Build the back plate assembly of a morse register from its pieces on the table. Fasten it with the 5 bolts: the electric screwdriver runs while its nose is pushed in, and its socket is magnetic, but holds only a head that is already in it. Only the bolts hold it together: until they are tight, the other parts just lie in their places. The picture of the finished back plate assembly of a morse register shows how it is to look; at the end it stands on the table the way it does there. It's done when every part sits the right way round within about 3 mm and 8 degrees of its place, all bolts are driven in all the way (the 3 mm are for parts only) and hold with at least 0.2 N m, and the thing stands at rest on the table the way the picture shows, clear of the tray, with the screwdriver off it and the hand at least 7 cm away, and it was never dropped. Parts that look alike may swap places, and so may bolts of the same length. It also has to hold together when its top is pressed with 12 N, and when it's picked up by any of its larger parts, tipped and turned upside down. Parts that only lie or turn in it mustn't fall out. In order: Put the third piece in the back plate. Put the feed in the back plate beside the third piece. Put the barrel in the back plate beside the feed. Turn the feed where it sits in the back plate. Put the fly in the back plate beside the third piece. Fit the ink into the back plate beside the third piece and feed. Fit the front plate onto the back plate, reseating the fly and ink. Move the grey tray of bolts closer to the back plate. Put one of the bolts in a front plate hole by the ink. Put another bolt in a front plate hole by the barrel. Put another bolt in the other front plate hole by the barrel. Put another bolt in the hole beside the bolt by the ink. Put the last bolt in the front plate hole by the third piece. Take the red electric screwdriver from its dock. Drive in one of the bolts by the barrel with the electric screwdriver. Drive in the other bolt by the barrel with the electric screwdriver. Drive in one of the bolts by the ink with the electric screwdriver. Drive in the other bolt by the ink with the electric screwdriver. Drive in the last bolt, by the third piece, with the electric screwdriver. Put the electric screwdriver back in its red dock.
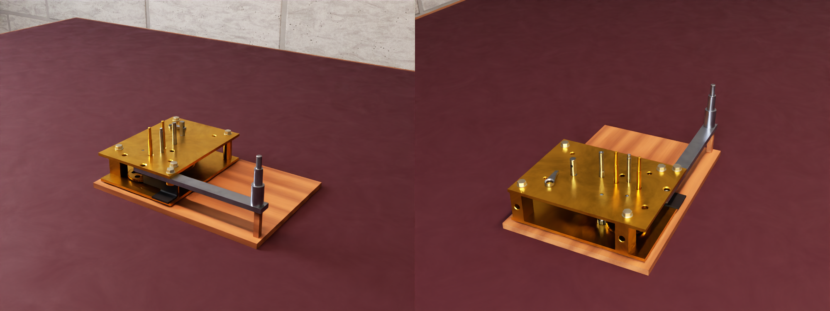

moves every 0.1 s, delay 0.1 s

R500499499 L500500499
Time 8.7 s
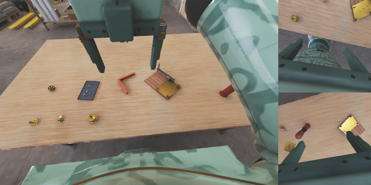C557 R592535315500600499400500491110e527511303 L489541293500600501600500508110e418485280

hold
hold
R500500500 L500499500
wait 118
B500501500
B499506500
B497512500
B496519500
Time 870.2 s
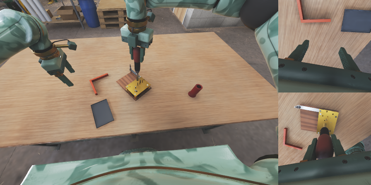C557 R493572339499600501591501458035e560513310 L412588326501600501528500404080e371547267

R490503460 L494498494
R492506469
R496508480
R498507489 L500500500
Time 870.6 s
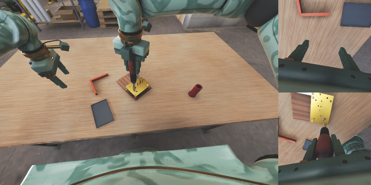C557 R489574322499600501591501458035e561513310 L409587323501600500528500404080e369546264

R499504495
R500502498
hold
hold
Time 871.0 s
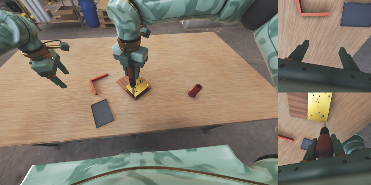C557 R488576319499600500591501458035e561514310 L409587323501600500528500404080e369546264

R500499500
hold
R500499499
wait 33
R501499500
R502501501
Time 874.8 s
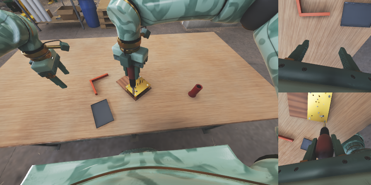C557 R488577319499600500591501458035e561514310 L409587323501600500528500404080e369546264

R503502502
R503502502
R503502502
R503502502
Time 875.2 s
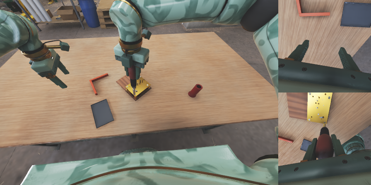C557 R489578320499600500591501458035e561515310 L409587323501600500528500404080e369546264

R502501501
R501500500
hold
R500500499
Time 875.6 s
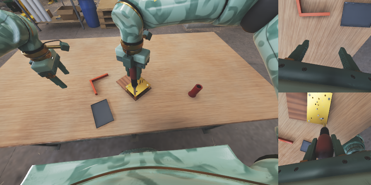C557 R490579321499600500591501458035e562516310 L409587323501600500528500404080e369546264

R500501500
R500502500
R500499499
hold
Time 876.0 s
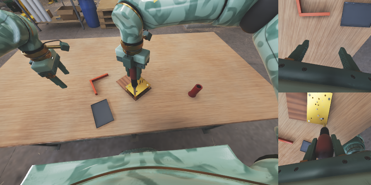C557 R490579321499600500591501458035e562516311 L409587323501600500528500404080e369546264

hold
hold
hold
hold
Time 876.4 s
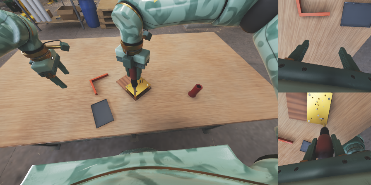C557 R490579321499600500591501458035e562516310 L409587323501600500528500404080e369546264

hold
hold
hold
R501501500
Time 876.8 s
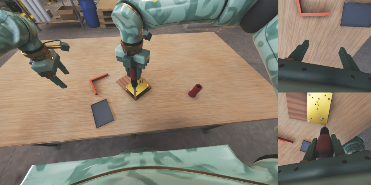C557 R490579321499600500591501458035e562516310 L409587323501600500528500404080e369546264

R501503500
R501504500
R501504500
R501504500
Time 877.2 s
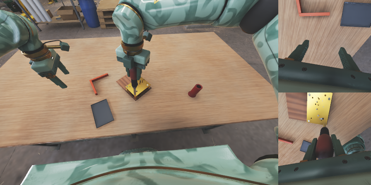C557 R490580321499600500591501458035e562517311 L409587323501600500528500404080e369546264

hold
R501503499
R501504499
hold
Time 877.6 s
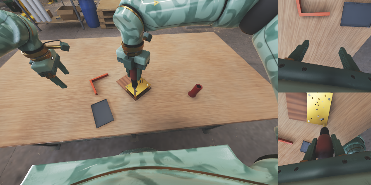C557 R490581322499600501591501458035e562517311 L409587323501600500528500404080e369546264

R500504499
hold
hold
R500504499
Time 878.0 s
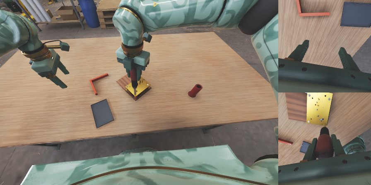C557 R490581322500600501591501458035e562517311 L409587323501600500528500404080e369546264

hold
R501504499
R501504499
hold
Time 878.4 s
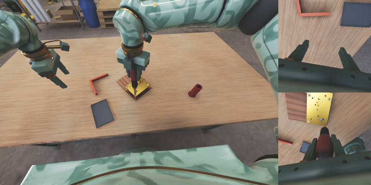C557 R490581322499600501591501458035e562517311 L409587323501600500528500404080e369546264

R500504499
R500505499
hold
hold
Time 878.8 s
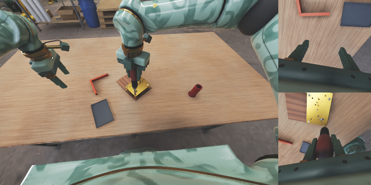C557 R490582322500600501591501458035e562517311 L409587323501600500528500404080e369546264

hold
hold
hold
hold
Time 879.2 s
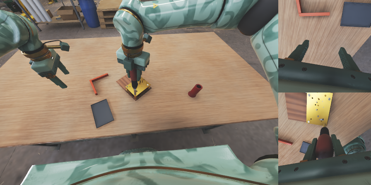C557 R490582322500600501591501458035e562518311 L409587323501600500528500404080e369546264

R500504499
R500505499
hold
hold
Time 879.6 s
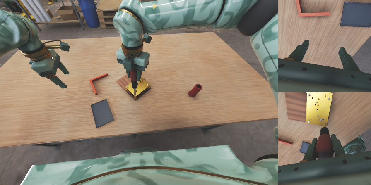C557 R490582322500600501591501458035e562518311 L409587323501600500528500404080e369546264

hold
hold
hold
hold
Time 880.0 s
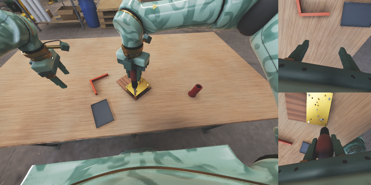C557 R490582322500600501591501458035e562518311 L409587323501600500528500404080e369546264

R501504499
hold
hold
hold
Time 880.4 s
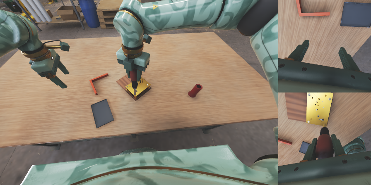C557 R490582322499600501591501458035e562518311 L409587323501600500528500404080e369546264

hold
Re500508502
hold
hold
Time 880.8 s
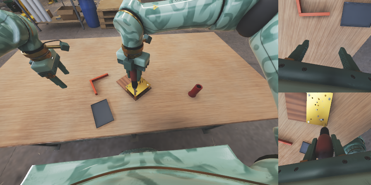C557 R490582322500600501591501458035e562518311 L409587323501600500528500404080e369546264

hold
hold
hold
hold
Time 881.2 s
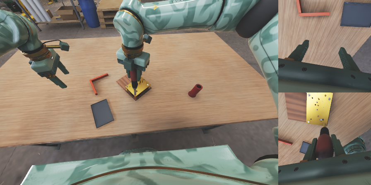C557 R490582322499600501591501458035e562519311 L409587323501600500528500404080e369546264

hold
hold
hold
hold
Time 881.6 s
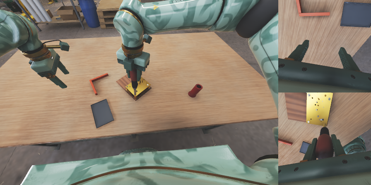C557 R490582322499600501591501458035e562519311 L409587323501600500528500404080e369546264

hold
hold
hold
hold
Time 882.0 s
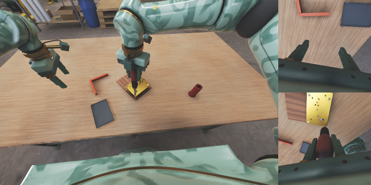C557 R490582322499600501591501458035e562519311 L409587323501600500528500404080e369546264

hold
hold
hold
hold
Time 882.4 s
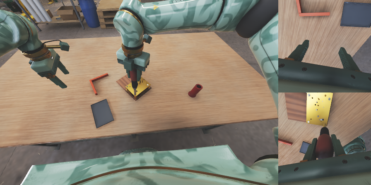C557 R490582322499600501591501458035e562519311 L409587323501600500528500404080e369546264

hold
hold
hold
hold
hold
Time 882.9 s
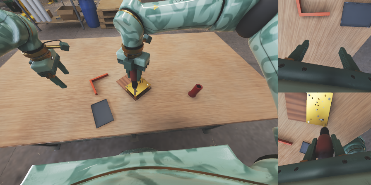C557 R490582322499600501591501458035e562519311 L409587323501600500528500404080e369546264

hold
hold
hold
hold
